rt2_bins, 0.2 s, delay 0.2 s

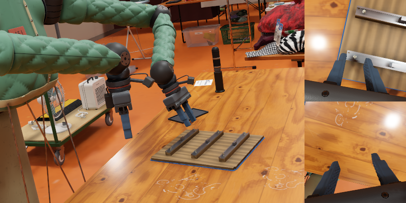R 600 -212 202, 0 0 -100, 50 -87 0, 60. L 629 221 63, 40 -1 -91, -17 -98 -7, 33. Camera 1190 -1274 635, -41 87 -29, 91 38 -15

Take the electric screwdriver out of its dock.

0 128 128 128 128 128 128 116 125 149 151 122 138 148 108
